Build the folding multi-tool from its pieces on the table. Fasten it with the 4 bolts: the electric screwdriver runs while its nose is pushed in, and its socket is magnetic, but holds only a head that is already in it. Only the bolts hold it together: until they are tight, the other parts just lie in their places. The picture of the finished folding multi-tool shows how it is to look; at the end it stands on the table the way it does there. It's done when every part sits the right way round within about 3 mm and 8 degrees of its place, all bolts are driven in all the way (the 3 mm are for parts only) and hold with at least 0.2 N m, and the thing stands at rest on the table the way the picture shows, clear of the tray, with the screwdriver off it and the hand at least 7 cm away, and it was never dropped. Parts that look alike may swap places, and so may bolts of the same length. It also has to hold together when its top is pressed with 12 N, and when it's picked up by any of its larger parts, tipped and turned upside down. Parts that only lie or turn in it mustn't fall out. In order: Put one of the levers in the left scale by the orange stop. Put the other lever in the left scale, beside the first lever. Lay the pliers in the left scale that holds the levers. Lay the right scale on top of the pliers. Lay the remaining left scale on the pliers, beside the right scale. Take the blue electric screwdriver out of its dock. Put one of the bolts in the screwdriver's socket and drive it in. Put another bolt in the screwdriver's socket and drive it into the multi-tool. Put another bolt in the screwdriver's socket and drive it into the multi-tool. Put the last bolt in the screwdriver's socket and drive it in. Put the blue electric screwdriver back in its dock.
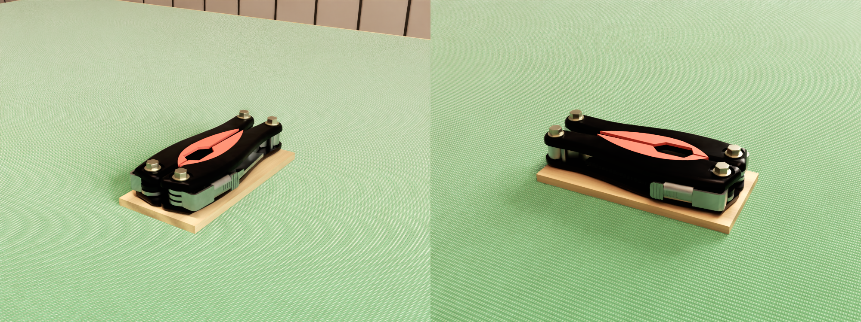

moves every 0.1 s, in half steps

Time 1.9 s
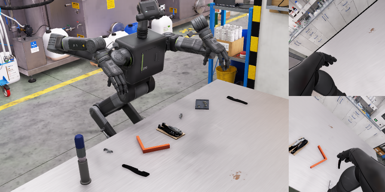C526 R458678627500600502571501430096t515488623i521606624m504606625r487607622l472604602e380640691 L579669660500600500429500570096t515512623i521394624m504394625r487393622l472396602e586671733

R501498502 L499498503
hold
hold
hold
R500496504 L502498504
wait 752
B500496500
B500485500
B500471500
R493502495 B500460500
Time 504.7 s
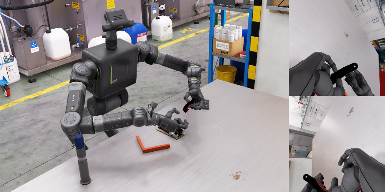C526 R535711611570499571560555442021t517522607i516573608m507544574r490540566l479539559e408706594 L544708627435513425435440546010t519471607i519437608m506455563r490457556l478458551e561709752

R517498512 L482510417472512507500
R508496507 L488510435478510506500
L495504453484506503500
L500502473
R499498503500500500500 L501500488496500500500
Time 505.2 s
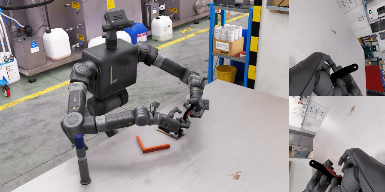C526 R537711613570499571560555442021t517522607i516573608m507544574r490540566l479539559e411707594 L542709614430500429440445558010t519471607i519437608m506455563r490457556l478458551e557716740

hold
hold
hold
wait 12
Li501510495
hold
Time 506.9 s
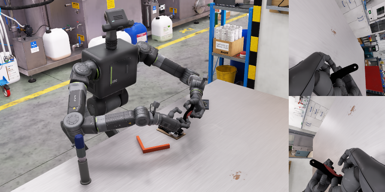C526 R537711613570499571560555442021t517522607i516573608m507544574r490540566l479539559e411707594 L542709614430500429440445559010t519471607i518437608m506455563r490457556l478458551e557717739

hold
hold
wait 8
R499496503502500499500
R502498504503500496500
R506498508505500496500
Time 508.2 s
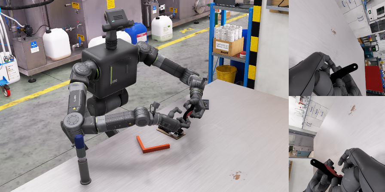C526 R537711613570497571560555442021t517522607i516573608m507544574r490540566l479539559e411707594 L542709614430500429440445559010t519471607i518437608m506455563r490457556l478458551e557717739

R511500513507500492500
R512498516508500489500 Lt500491495
R514500520508500489500e514516506
R515498522509498491500
R515500517506498495500
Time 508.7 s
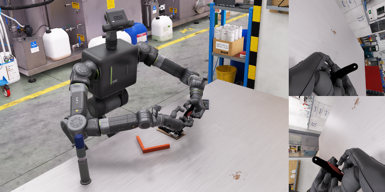C526 R541711617569487571565554447021t517522607i516573608m507544574r490540566l479539559e414711596 L542709614430500429440445559010t519471607i518437608m506455563r490457556l478458551e557717739

R511498510503500496500 L499496503
R506496508
R501498506
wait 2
Rt500502500i500498500
Rt501505500i501495500
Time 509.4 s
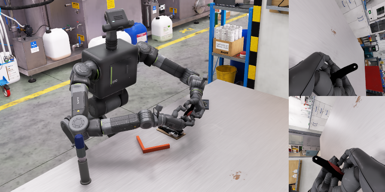C526 R542711618569486571565554447021t517522607i517572608m507544574r490540566l479539559e415712596 L542709614430500429440445559010t519471607i518437608m506455563r490457556l478458551e557717739

Ri501495500
Ri501495500
Ri500495500
Rt500501500i500495500
Rt499496500i500495500
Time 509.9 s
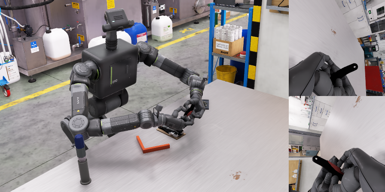C526 R542711618569486571565554447012t518527607i517565608m507544574r490540566l479539559e415712596 L542709614430500429440445559010t519471607i518437608m506455563r490457556l478458551e557717739

Rt499500499i500498499
Rt500503498i501496497m500500498r500500498l500500499
Rt500508497i501494496m500500497r500500497l500500497 Lt499491495
Rt501507498m500500497l501500497
Rt501508497i502491496m500500497r500500497
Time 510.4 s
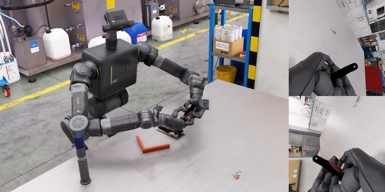C526 R542711618569486571565554447012t517527607i518564608m507544572r490540564l479540557e415712596 L542709614430500429440445559010t519471607i518437608m506455563r490457556l478458551e557717739

Rt501507497m500500497r500500497l501501498
Rm500500497l500500498
Rm500500497r500500497l500500498
Rm500500497r500500497l500500498
Rm500500497l500501498
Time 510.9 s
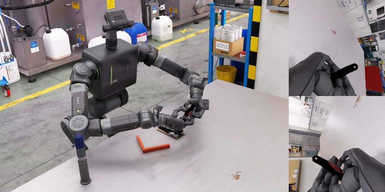C526 R542711618569486571565554447012t517527607i518564608m507544567r491540560l479540554e415712596 L542709614430500429440445559010t519471607i518437608m506455563r490457556l478458551e557717739

Rm500500497r500501497l500501498
Rm500500497l500501498
Rm500501498
Rr499501499l500501499
Rm500501499
Rr499502499
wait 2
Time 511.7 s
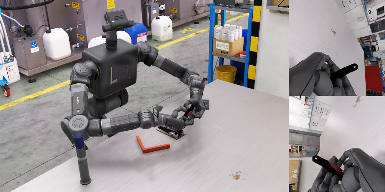C526 R542711618569486571565554447012t517527607i518564608m507545563r490543556l478542551e415712596 L542709614430500429440445559010t519471607i518437608m506455563r490457556l478458551e557717739

hold
hold
Rt501507496
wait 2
Ri501491497
hold
Lt499491496
Ri501491496
hold
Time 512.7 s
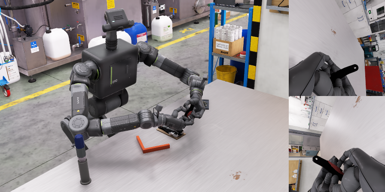C526 R542711618569486571565554447012t518528607i518564609m507545563r490543556l478542551e415712596 L542709614430500429440445559010t518471607i518437608m506455563r490457556l478458551e557717739

hold
hold
hold
hold
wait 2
Rt500506497
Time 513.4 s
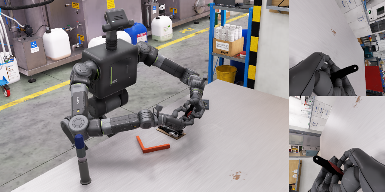C526 R542711618569486571565554447011t518528606i518564609m507545563r490543556l478542551e415712596 L542709614430500429440445559010t518471607i518437608m506455563r490457556l478458551e557717739

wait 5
Lt500495497i501506497
Lt500499500i500501500
Lt500501500i500499500
Lt500502500i500498500
Lt500503501i500497500
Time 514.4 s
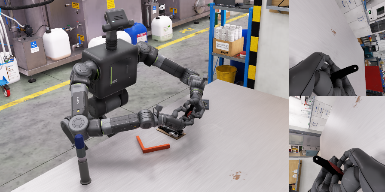C526 R542711618569486571565554447011t518528607i518564609m507545563r490543556l478542551e415712596 L542709614430500429440445559012t518472607i518436608m506455563r490457556l478458551e557717739

Rt499506497 Lt500503500i500497500
Lt499507500i499493500m500501504r500501502l500501501
Lt499505499i499494499m500502507r500502506l501502505
Lm500502508r500501505l501501504
Lm500500506r500501503l501502504
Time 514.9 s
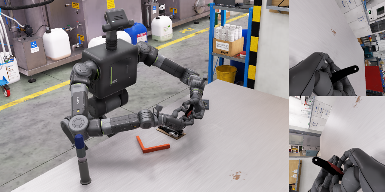C526 R542711618569486571565554447011t517528607i518564609m507545563r490543556l478542551e415712596 L542709614430500429440445559021t517479607i517428608m506457570r490459561l479460555e557717739

Lm500500505r500500502l500501505
Lr500500502l500501504
Lm500500502r500500502
L502496504r500500502
L506496508r500500502
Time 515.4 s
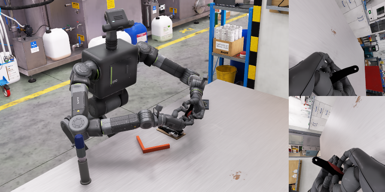C526 R542711618569486571565554447011t517528607i518564609m507545563r490543556l478542551e415712596 L543709614430500429440445559021t517479607i517428607m506457574r490459564l478461559e557717739

L513496518r500500502l500500501
L523498529502502499500
L532498538505502496500r500501501
L538498542506504490500r500501501
R497498504495496498500 L536496543509506482500
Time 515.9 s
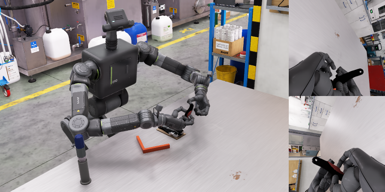C526 R542711618569486571566554447011t517528607i518564609m507545563r490543556l478542551e415712596 L550709622429505430439446558021t517479607i517428607m506457574r490460566l478461560e559714746

R495498507489492496500 L533494542511508477500e517466527
R490498511484488494500 L532494544515510471500
R483498515479486493500 L532494544518510467500
R480500518472482492500 L532496543518510467500
R478500519468480489500 L532500540518512467500
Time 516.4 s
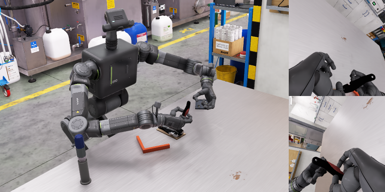C526 R539712622559496581575540447011t517528607i518564609m507545563r490543556l478542551e414714597 L559710633429533438431455556021t517479607i517428607m506457574r490460566l478461560e563705752

R480498518468478489500 L532502540518512467500
R479498517468478489500 L533500542519512466500
R477496518468478489500 L532498543519510466500
R476498518466478490500 L532500543519510466500
R478498519466476490500 L530500543518510467500
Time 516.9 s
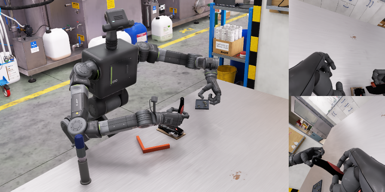C526 R533713626543516589587518454011t517528607i518564609m507545563r490543556l478542551e414716599 L568712644437562453425467557021t517479607i517428607m506457574r490460566l478461560e565698756

R480500518468478489500 L529502542518512467500
R481502520468478489500 L531500541518512467500
R479506521468478489500 L532500540518510467500
R479504521468478489500 L531498541518510467500
R479504521469478491500 L528498540518510467500
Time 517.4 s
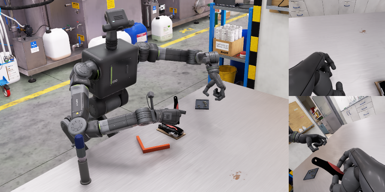C526 R527715631528538588595498470011t517528607i518564609m507545563r490543556l478542551e414717599 L577713655455584470423480560021t517479607i517428607m506457574r490460566l478461560e566692760

R479504521468478489500i502490496 L527498542519512466500e503474516
R477504522468478489500e501488493 L528500544519510466500
R476504520466478490500 L528500544518510467500
R476504516466478490500i501491496 L527500542518510467500
R476508518469478491500 L529502542518512467500
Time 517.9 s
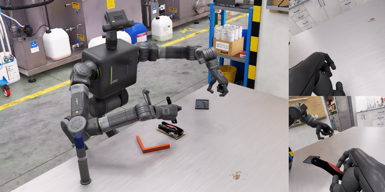C526 R522718636517560578598483492011t517528607i518564609m507545563r490543556l478542551e415714597 L585714667479597487424492565021t517479607i517428607m506457574r490460566l478461560e566687765

R476510516469478491500 L527502538518510469500
R476512516468478489500 L523500533516510473500
R478514515466478490500 L518500529513508476500
R479516512466478490500 L512500521509506482500
R483516510468478489500 L506498513506502488500
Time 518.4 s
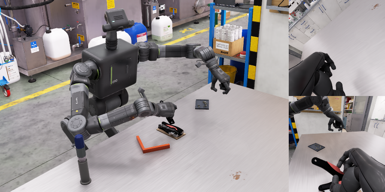C526 R516723638510579560596476517011t517528607i517564609m507545563r490543556l478542551e415712596 L591715674499600499428500570021t517479607i517428607m506457574r490460566l478461560e566686769

R485518505468478489500
R488520503469478491500
R493520499468478489500
R498520496468478489500i502491495
R505518491466478490500
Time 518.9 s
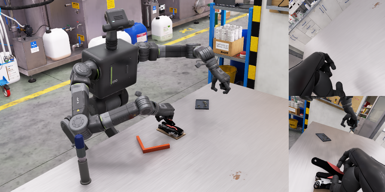C526 R515729637508592538588475542011t517528607i518564609m507545563r490543556l478542551e417711596 L591715675500600500428500570021t517479607i517428607m506457574r490460566l478461560e566685769

R510516489466478490500
R511514486468478489500
R510516484471480490500i501491496
R511520486473482491500
R509524491477486493500e513494500
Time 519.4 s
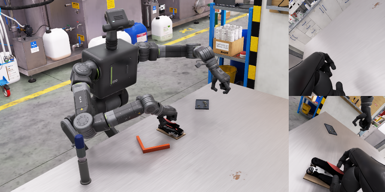C526 R518734633512598515576482562011t517528607i517564609m507545563r490543556l478542551e422710596 L591715675500600500428500570021t517479607i517428607m506457574r490460566l478461560e566685769

R507524492484490494500
R502520495489494496500
R498516496
R497510499
hold
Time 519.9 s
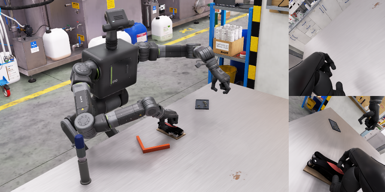C526 R519739631513599508574485566011t517528607i517564609m507545563r490543556l478542551e423710596 L591715675500600500428500570021t517479607i517428607m506457574r490460566l478461560e566685769

hold
hold
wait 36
R496500502501504502500
R495504503502510504500
R495506503500512504500
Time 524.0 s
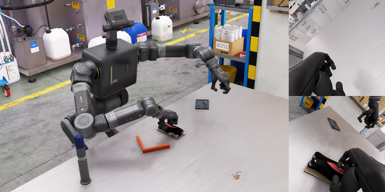C526 R519740632512599509577485562011t517528607i517564609m507545563r490543556l478542551e422710596 L591715675500600500428500570021t517479607i517428607m506457574r490460566l478461560e566685769

R494506501499512503500
R496504500499508503500
hold
hold
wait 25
R497502499
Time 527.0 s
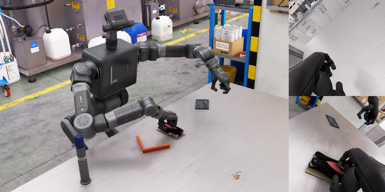C526 R518741632510599508580487559011t517528607i517564609m507545563r490543556l478542551e421710596 L591715675500600500428500570021t517479607i517428607m506457574r490460566l478461560e566685769

R497504499
hold
R500500500
R501498502
hold
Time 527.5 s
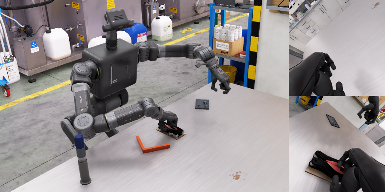C526 R519742632510599508580487559011t517528607i517564609m507545563r490543556l478542551e422711597 L591715675500600500428500570021t517479607i517428607m506457574r490460566l478461560e566685769

hold
hold
R496498502
R496500502
R496500500
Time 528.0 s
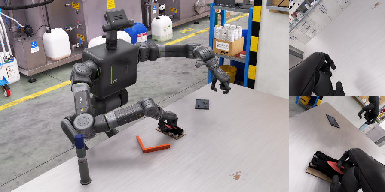C526 R519742632510599508580487559011t517528607i517564609m507545563r490543556l478542551e422711597 L591715675500600500428500570021t517479607i517428607m506457574r490460566l478461560e566685769

hold
R499498498
R499498498
hold
hold
R498498501
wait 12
Rt500506496
hold
hold
hold
hold
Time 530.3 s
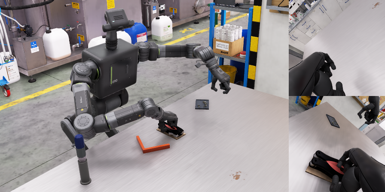C526 R519742632510599508580487559011t517528607i517564609m507545563r490543556l478542551e421711597 L591715675500600500428500570021t517479607i517428607m506457574r490460566l478461560e566685769

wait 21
Rt500504498i501494498
Rt500501500i500499500
Rt500499500i500501500
Rt500498500i500502500
Rt500497500i500503500
Rt500497500i500504500
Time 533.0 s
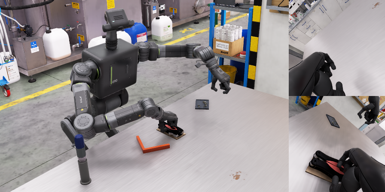C526 R519742632511599508580487559014t517526607i517566609m507545563r490543556l478542551e421711597 L591715675500600500428500570021t517479607i517428607m506457574r490460566l478461560e566685769

Rt500497500i499505500m500500501r500499501l500500501
Ri499505500
Rt500499500i499505500
hold
hold
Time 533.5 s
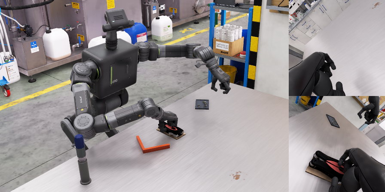C526 R519742632510599508580487559020t517523607i516572608m507545563r490542557l478542552e421711597 L591715675500600500428500570021t517479607i517428607m506457574r490460566l478461560e566685769

hold
hold
Ri500499500
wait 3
Ri500499501
hold
Ri500498501
hold
